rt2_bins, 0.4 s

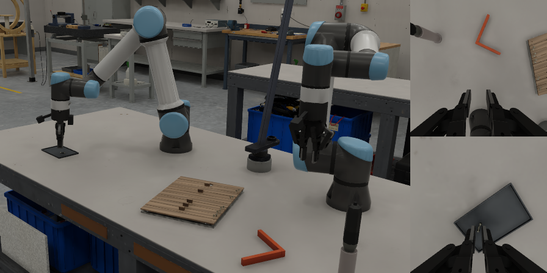R 477 -704 57, 4 -4 -100, -61 -80 1, 11. L 399 432 271, 1 1 -100, 0 -100 -1, 28. Camera 1555 1042 698, -72 -62 -29, -66 75 3

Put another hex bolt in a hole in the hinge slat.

0 124 131 123 128 128 123 222 128 128 128 128 128 128 172
